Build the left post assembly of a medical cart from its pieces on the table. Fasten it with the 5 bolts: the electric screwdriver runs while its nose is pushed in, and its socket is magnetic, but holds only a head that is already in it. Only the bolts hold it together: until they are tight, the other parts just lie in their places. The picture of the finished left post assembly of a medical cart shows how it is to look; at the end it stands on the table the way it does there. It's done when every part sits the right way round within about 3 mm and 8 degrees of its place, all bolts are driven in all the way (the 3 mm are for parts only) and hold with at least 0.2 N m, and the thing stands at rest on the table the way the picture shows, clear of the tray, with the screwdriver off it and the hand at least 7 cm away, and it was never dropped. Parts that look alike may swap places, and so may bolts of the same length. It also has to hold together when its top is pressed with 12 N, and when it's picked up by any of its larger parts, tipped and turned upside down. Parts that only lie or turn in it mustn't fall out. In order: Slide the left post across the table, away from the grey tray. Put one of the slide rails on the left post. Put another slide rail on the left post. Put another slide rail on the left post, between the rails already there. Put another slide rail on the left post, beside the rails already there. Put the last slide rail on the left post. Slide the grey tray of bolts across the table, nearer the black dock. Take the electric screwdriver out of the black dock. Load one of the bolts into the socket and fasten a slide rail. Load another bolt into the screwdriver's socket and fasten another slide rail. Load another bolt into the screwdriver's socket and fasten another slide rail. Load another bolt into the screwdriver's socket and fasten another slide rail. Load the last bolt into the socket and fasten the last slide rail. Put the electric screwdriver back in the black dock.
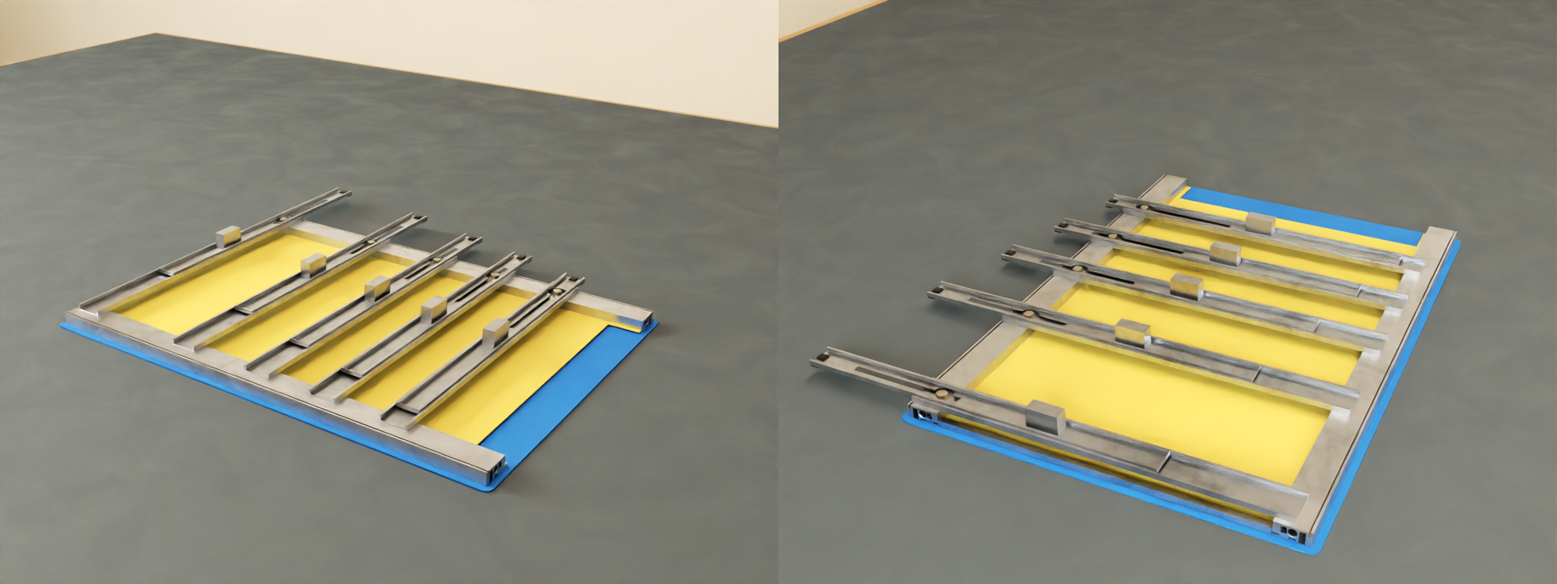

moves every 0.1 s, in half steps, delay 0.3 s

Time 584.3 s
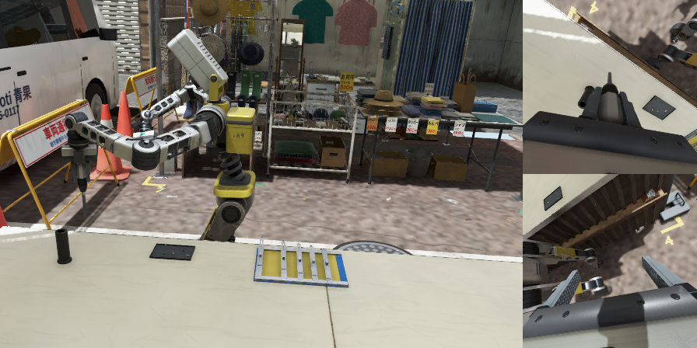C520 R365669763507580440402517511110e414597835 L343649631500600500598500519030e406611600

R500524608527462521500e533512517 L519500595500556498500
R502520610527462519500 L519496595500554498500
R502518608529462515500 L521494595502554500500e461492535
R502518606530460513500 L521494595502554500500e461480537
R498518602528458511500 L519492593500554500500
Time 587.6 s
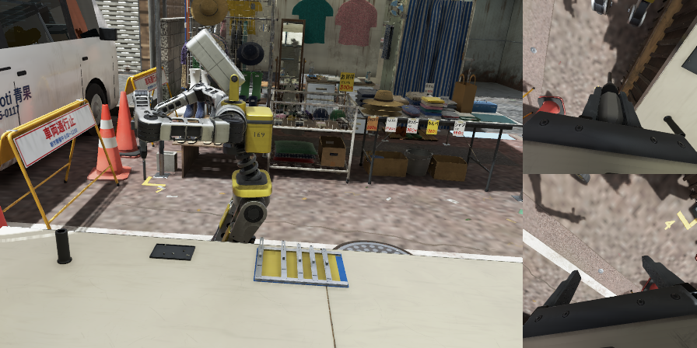C520 R365681797501600500446500416110e424599830 L391638693501600500522500403030e414597630

R493500484500496502500 L504498488498496500500 B433496567
R496500488 L502498492 B433496567
R500500496 L502498498 B434496565
R502500506 L500498504 B438496561
R502502514500502500500 L496498510500502500500 B443497557
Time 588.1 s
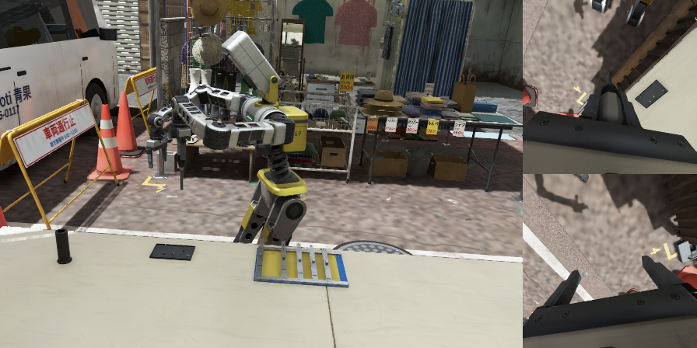C520 R383681768501600500472500404110e430599815 L437638674500600500549500413030e475597619

R501502520500504500500 L490498514500504500500 B449497551
R501500524500506500500 L487498516500504500500 B456498544
R501500532500506500500 L485498520500506500500 B465499535
R503502536500506498500 L481500519500508500500 B474500526
R503502540500508498500 L479500521500508500500 B483500517
